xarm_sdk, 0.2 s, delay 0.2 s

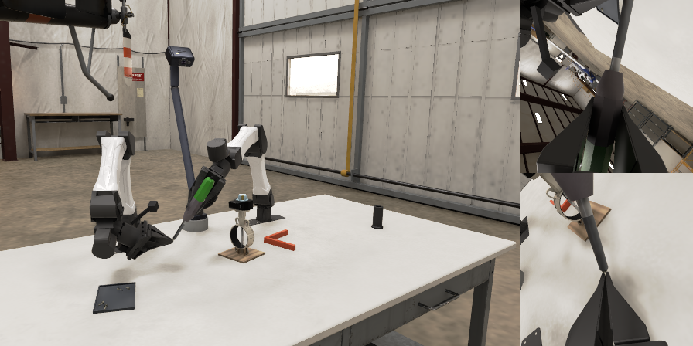R 324 -272 94, 15 82 -54, 87 -38 -33, 1. L 380 -224 197, 54 -77 -35, 57 64 -52, 30. Camera 1438 -815 511, -77 61 -17, 62 79 2
right.set_servo_cartesian([323.7, -272.3, 94.0, -148.8, -50.4, 41.4])
right.set_gripper_position(17)
left.set_servo_cartesian([380.0, -223.5, 196.7, -123.8, 51.0, -172.3])
left.set_gripper_position(343)

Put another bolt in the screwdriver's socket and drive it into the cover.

right.set_servo_cartesian([323.5, -271.4, 95.9, -147.8, -50.7, 40.5])
right.set_gripper_position(0)
left.set_servo_cartesian([379.5, -223.4, 196.2, -123.8, 50.8, -172.2])
left.set_gripper_position(230)
